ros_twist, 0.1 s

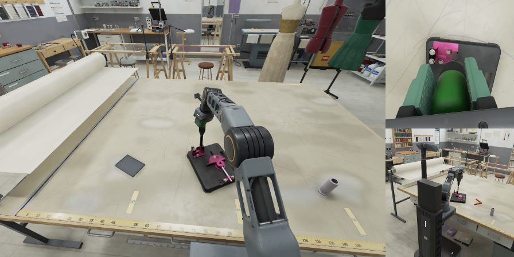R 676 189 1003, 24 23 -94, 68 -73 0, 36. Base. Camera 24 174 1502, 76 7 -64, 9 -100 0

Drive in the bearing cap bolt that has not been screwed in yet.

twist: {linear: {x: -0.002, y: -0.001, z: 0.089}, angular: {x: 0.02, y: -0.17, z: 0.00}}
gripper: {position: 0.027}
cmd_vel: {linear: {x: 0.000, y: 0.000}, angular: {z: 0.00}}
